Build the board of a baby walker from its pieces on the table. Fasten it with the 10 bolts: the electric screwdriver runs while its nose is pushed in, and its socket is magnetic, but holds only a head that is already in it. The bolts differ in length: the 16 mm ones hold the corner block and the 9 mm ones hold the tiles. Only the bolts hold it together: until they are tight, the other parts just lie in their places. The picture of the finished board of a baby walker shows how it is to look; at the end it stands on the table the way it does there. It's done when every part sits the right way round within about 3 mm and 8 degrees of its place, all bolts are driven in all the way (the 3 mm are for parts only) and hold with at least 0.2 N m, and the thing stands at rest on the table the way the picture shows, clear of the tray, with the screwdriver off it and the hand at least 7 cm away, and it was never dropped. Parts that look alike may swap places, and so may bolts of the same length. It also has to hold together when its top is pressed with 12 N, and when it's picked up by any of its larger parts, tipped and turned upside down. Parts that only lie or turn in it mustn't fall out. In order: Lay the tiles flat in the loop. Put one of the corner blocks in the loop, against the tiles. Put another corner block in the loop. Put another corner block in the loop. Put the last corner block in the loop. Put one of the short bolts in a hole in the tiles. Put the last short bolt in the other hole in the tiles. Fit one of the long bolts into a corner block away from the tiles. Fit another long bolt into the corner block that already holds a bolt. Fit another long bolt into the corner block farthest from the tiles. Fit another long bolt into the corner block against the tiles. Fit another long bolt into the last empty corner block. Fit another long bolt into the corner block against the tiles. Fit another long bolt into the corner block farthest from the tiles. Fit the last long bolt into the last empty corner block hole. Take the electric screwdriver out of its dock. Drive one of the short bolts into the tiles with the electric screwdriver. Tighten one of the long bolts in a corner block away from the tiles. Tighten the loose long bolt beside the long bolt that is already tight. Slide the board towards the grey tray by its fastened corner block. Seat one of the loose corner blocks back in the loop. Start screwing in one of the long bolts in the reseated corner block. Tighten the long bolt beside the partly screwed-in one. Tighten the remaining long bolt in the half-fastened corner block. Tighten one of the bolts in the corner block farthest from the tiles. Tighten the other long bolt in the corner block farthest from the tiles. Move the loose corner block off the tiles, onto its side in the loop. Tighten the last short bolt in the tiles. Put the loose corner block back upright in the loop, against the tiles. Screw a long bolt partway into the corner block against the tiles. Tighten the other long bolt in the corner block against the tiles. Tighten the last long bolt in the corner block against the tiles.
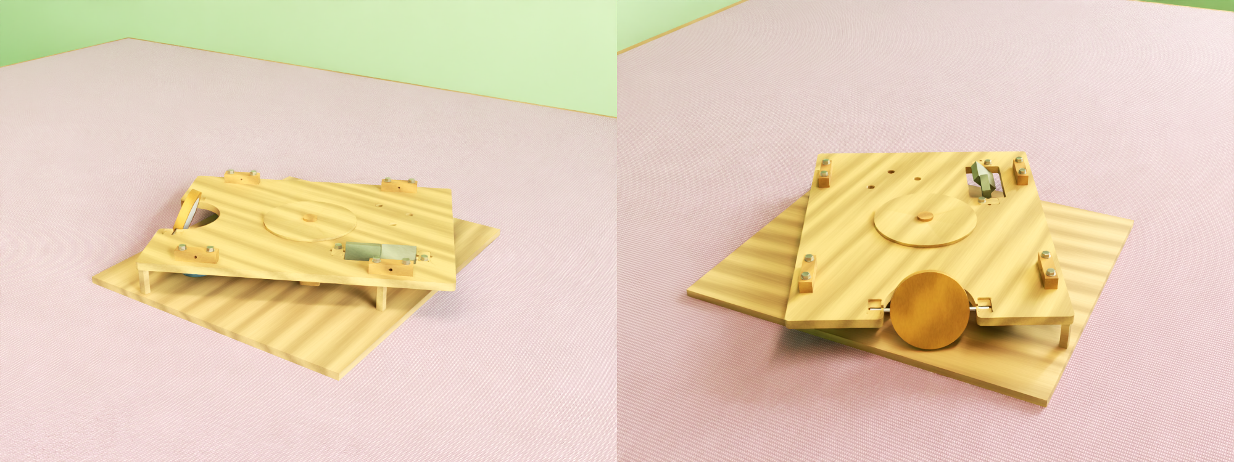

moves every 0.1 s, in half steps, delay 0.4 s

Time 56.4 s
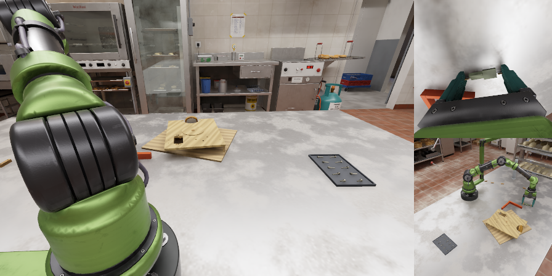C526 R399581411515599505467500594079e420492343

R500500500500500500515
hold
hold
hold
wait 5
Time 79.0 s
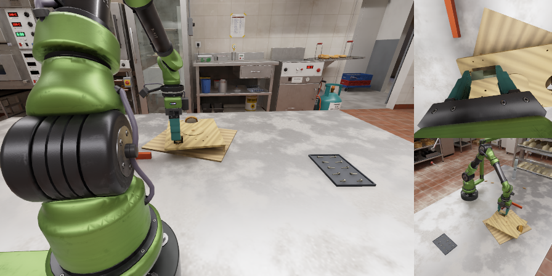C526 R469570392500600496486504599056e459464334

R501502499504500501500
R501506499504500501500
R500506500504500501500
R500508500
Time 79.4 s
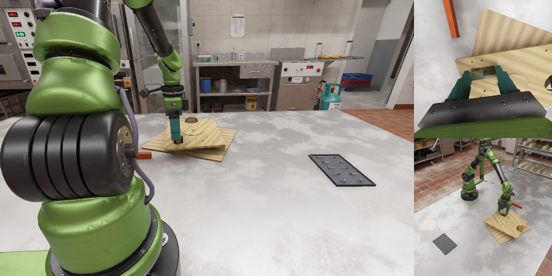C526 R469570392500600496486504599056e459465334

R500508500
R500510500
R500510500
R500512500
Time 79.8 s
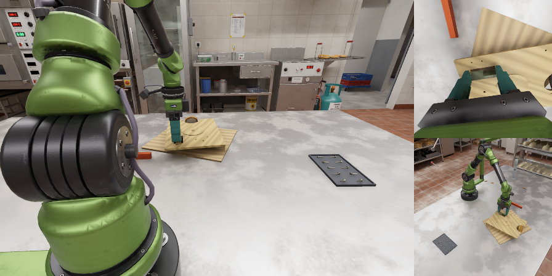C526 R469571392499600499486500599056e459464333

R500498500
hold
R500496500
hold
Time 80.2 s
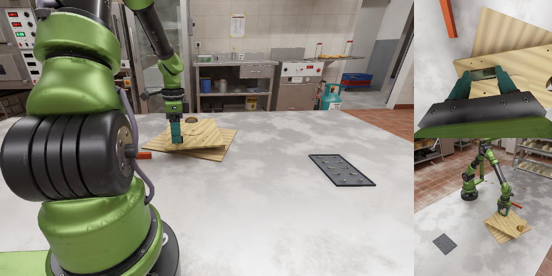C526 R469572392499600499486501599056e459464334

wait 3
R497500500
R494500500
hold
R494500500
R494502500
hold
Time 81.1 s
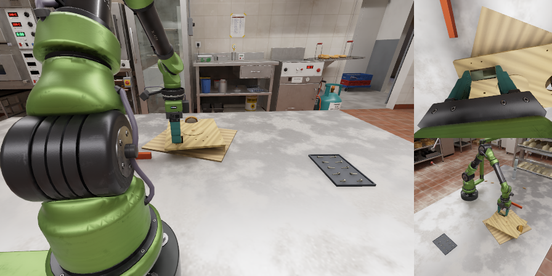C526 R469572392499600500486500599056e459464334

hold
hold
R497500500
R500500500
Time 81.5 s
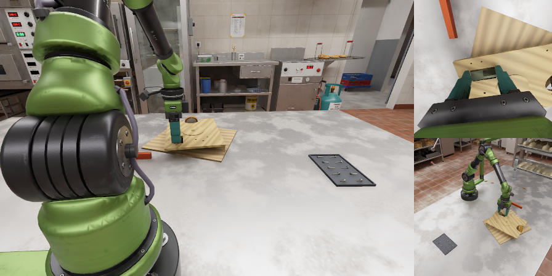C526 R468572392500600500487500599056e459464334

R501500501
R504500501
R504500501
hold
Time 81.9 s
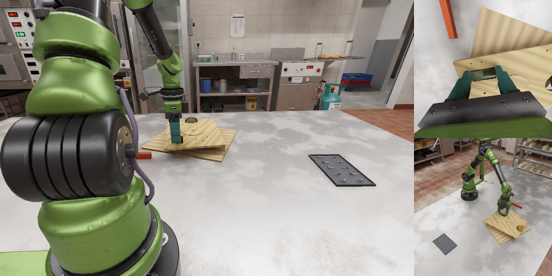C526 R468572392500600500487500599056e459464334

hold
R503502500
hold
R500502500
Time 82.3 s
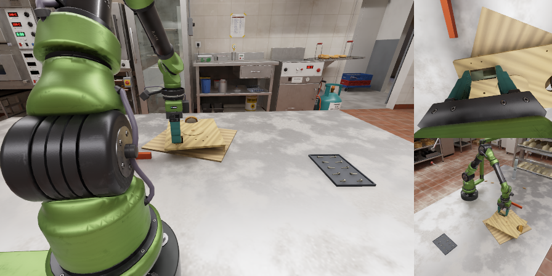C526 R469572392499600499486500599056e459464334

R500504500
hold
hold
hold
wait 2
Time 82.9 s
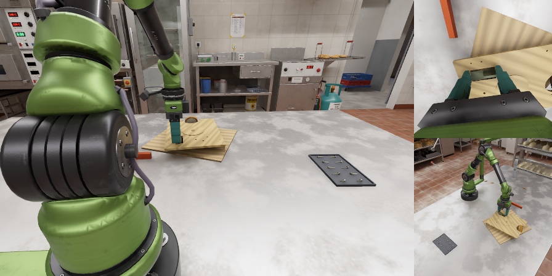C526 R469572392499600500486500599056e459464334

hold
hold
R500504500
R500506500
R501508501
R501510501
R501510499
R500500500
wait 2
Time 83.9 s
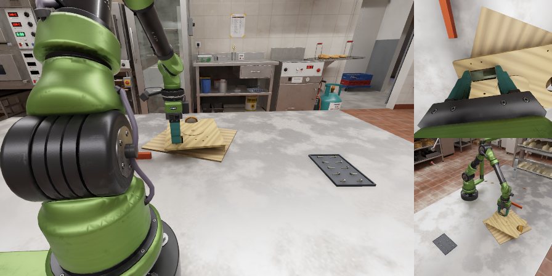C526 R469572392499600500486500599056e459465334

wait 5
R501500499
hold
R500500497
R501502496
hold
hold
hold
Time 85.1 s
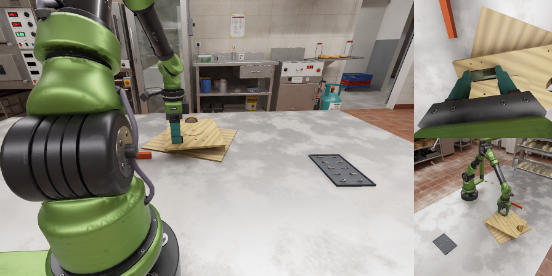C526 R469573392499600500486500599056e459465334

R500502497
R500502500
hold
R500502503
R499504504
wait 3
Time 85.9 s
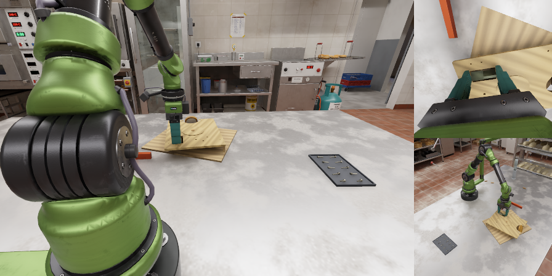C526 R469573392499600500486500599056e459465334

hold
R499504501
hold
R500506500
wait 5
R500506500500500500514
R500504500500500500508
R500502500
R500500500
hold
hold
hold
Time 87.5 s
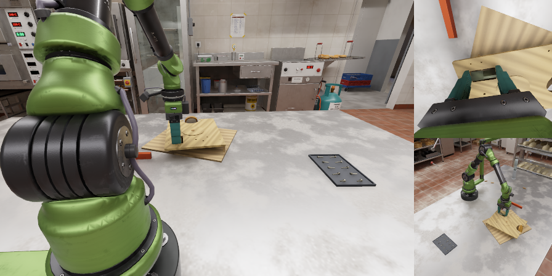C526 R469573392499600499486501599056e459465334

hold
hold
hold
hold
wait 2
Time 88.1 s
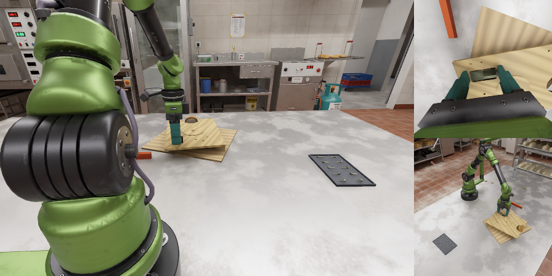C526 R469573392499600499486501599064e459465334

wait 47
R500500500500500500516
R500498500
R500492500
R500484500
R500480500
R500480500
R500482500
R499486501
R497490503
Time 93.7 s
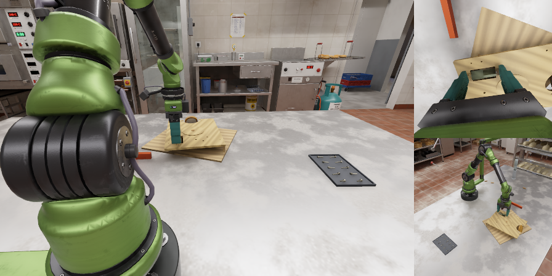C526 R469571392499600499486500599077e459464333

hold
hold
hold
hold
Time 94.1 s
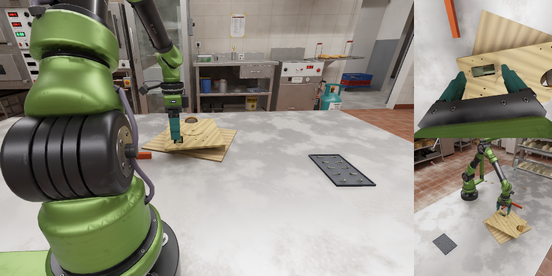C526 R468567392499600499486500599080e459463331

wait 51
R501502499500500500495
R503504500
R506506500
R506508500501500499500
R506512500
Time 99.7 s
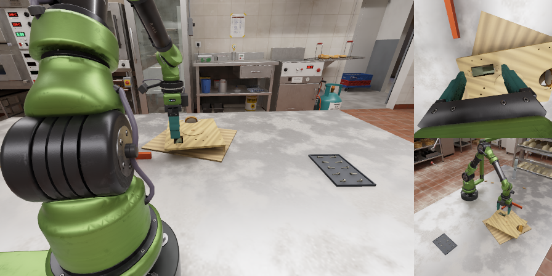C526 R468567392499600499486501599080e459463331

R503512500500502500495
R503510500
R503510500500500500495
R501510501
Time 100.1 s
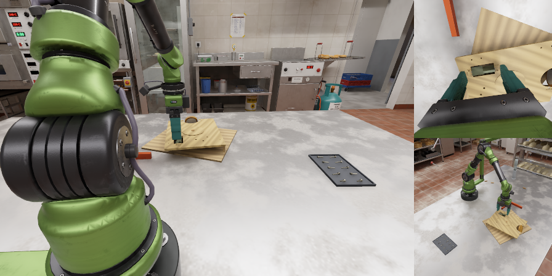C526 R469568392500600500486500599075e459463332

R500508500500500500496
R500508500
R500508500
R501508501
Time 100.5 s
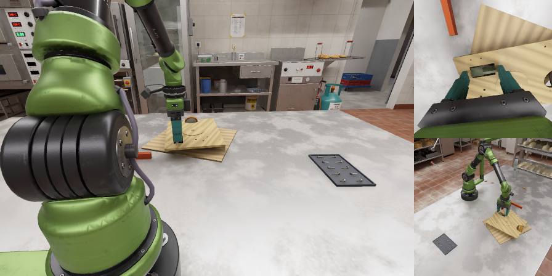C526 R470571392500600500487500599065e459464333

R500508503
R499508501
R500500500
hold
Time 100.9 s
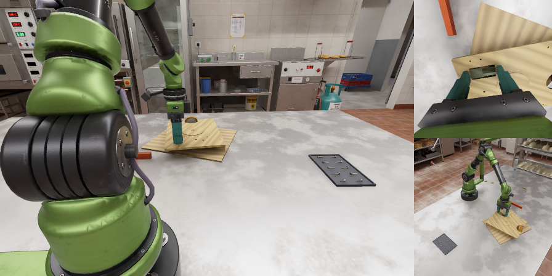C526 R470572392500600500487500599061e459465334

hold
R499500499
hold
hold
hold
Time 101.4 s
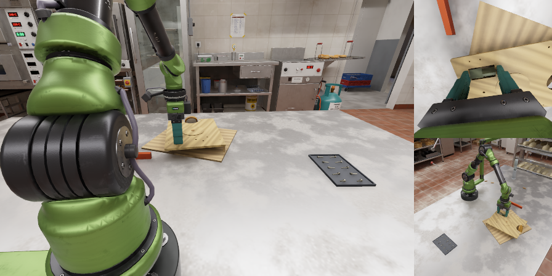C526 R470573392500600500487500599061e459465335

hold
hold
R499500499
R497502500
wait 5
R500502500
R501502499
R503500500
R506500500
hold
hold
hold
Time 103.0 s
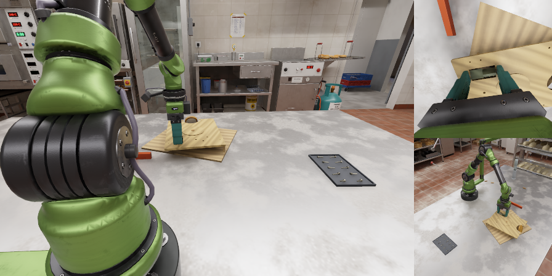C526 R470573392500600500487500599061e459465334

R500502500
R499502499
R496504499
hold
R499504499
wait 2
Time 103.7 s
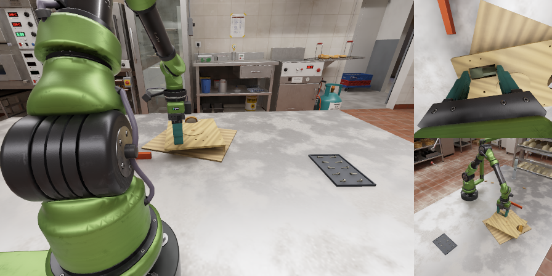C526 R470573392500600500487500599061e459465334

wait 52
R497504500
hold
hold
hold
hold
hold
hold
R496504502
hold
R497502503
hold
R497504503
hold
hold
hold
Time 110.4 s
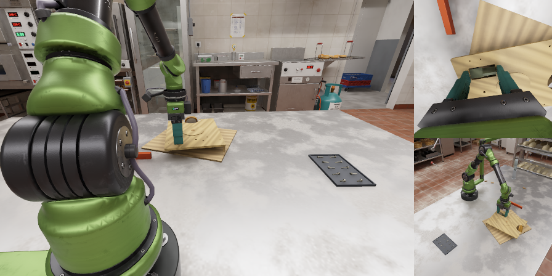C526 R470573392500600500487500599061e459465334

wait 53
R497504500
R497506500
R497506497
hold
hold
R497506494
hold
R498506496
hold
hold
hold
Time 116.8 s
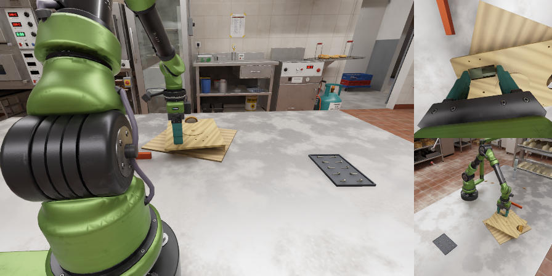C526 R470573393500600500487500599061e459465334

R500502497
hold
hold
hold
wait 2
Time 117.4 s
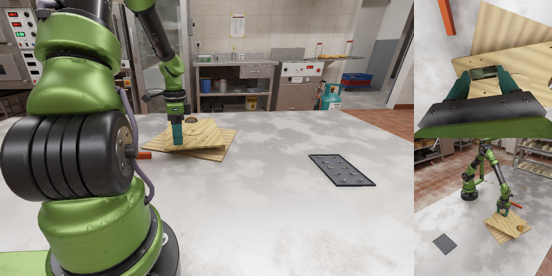C526 R470573392500600500487500599061e459465334

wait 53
R500502500500500500507
R501498499
R501496499
hold
hold
hold
hold
hold
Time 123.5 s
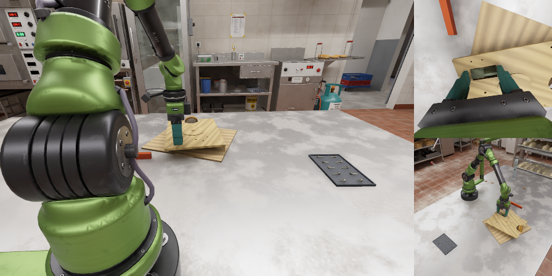C526 R470573391500600500487500599068e459464334

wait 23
R500494500
R497488500
R490478505501494501500
R482470511504486501495
R466468520506474503500
R448470528509462502500
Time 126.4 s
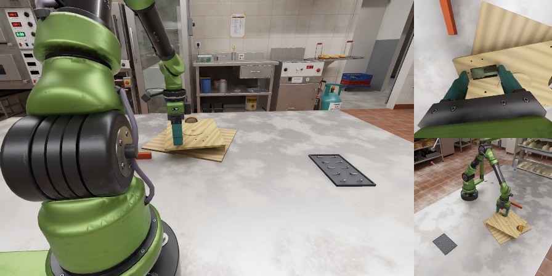C526 R470572392500600500487500599068e459464334

R430474539512450505500
R417478544516444506495
R410484540516442506500
R407490534516440506495
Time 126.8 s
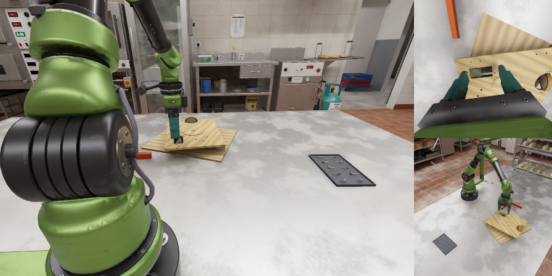C526 R466567394498600502477497597067e459462331

R405494527516440506500
R405496524517442505495
R402496522517444505500
R400494520517444505500
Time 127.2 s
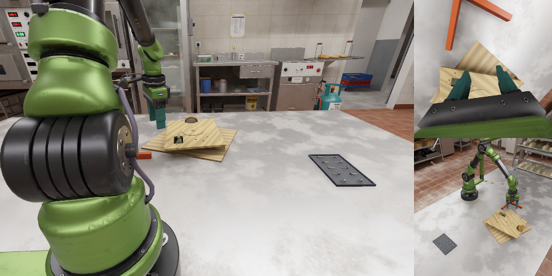C526 R449562402492599511442487580058e457463331

R402498513517446505500
R403500509519448506500
R402502503519450506500
R402502498517450505503
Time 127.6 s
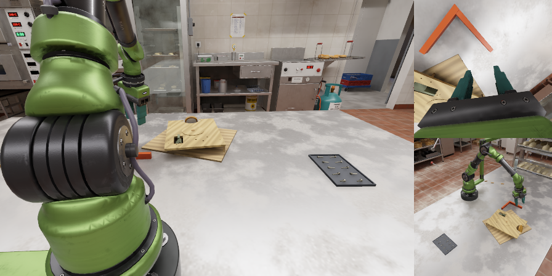C526 R429561407482597517414476546048e455464333

R401502493517450505500
R400500488519452506500
R402500486519452506495
R403500482519452506500
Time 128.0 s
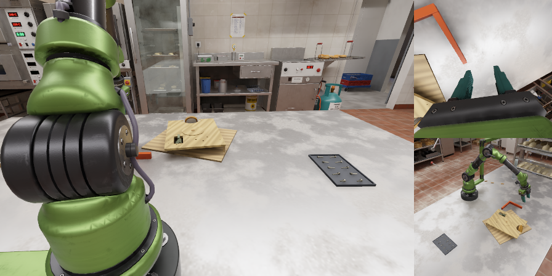C526 R408561409471594520405470506048e453467337

R404500478520454508500
R407502472520456508500
R409506469519458506500
R409506466519458506500
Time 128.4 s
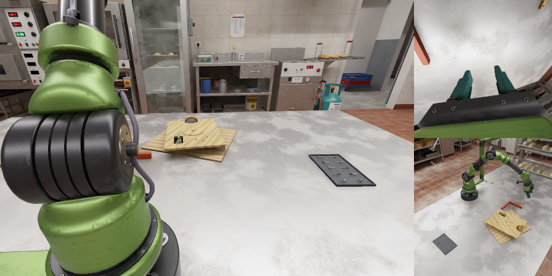C526 R386561407461590520411468468051e449471341

R411506465520458508500
R413508462519460509500
R413510459519460509500
R413512459519460509500
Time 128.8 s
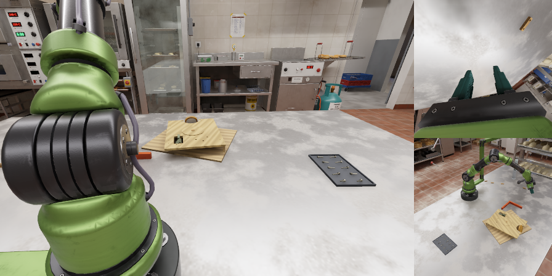C526 R366562401450585517428471436046e445476344

R416518456519462509500
R420524451519464509500
R423534448520464510500
R425540448517466510500
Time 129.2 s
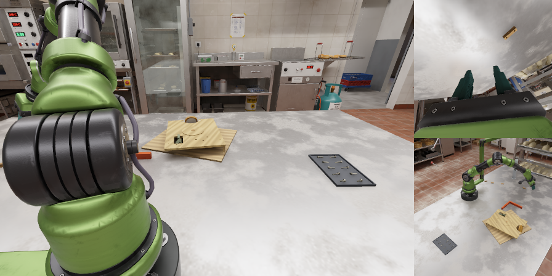C526 R347564393441580512453478414046e439482348

R434540454516472509500
R444536460515476508500
R462526471509482505500
R476516481506488503500
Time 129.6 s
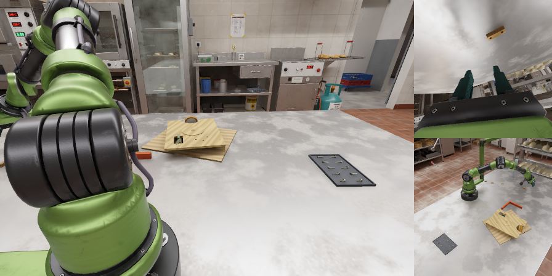C526 R332568384434575507477488404046e432492351

R488506489
hold
hold
hold
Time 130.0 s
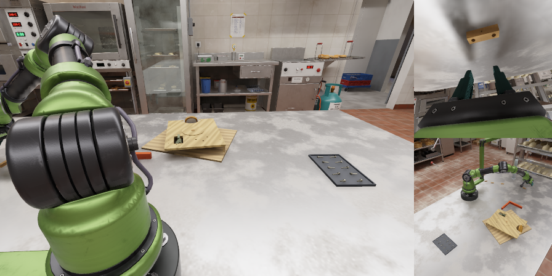C526 R318576374429570500498499400046e426502352

hold
hold
hold
hold
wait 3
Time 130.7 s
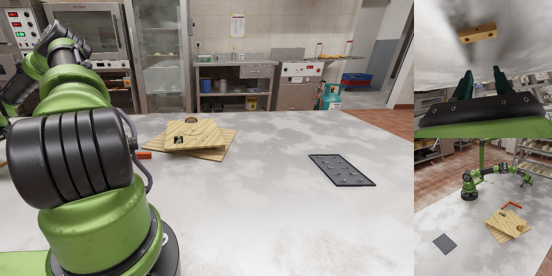C526 R317577373428570499501500400046e425503352

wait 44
R507496501501500496500
R516490501501500487500
R528486499502500474500
R540484498501500463500
R548486498501502455500
R555490496500502449500
R561498493500500446500
R562502491500500446500
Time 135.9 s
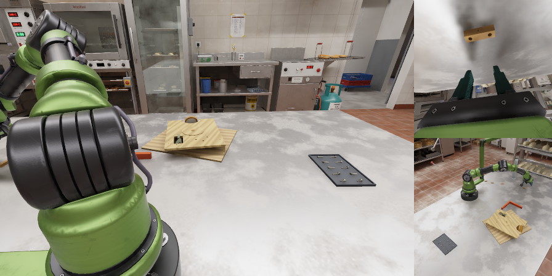C526 R320576373436576500501501400046e423498349

R558508493499500450500
R549512493498500458500
R537514495499500469500
R522510496499500480500
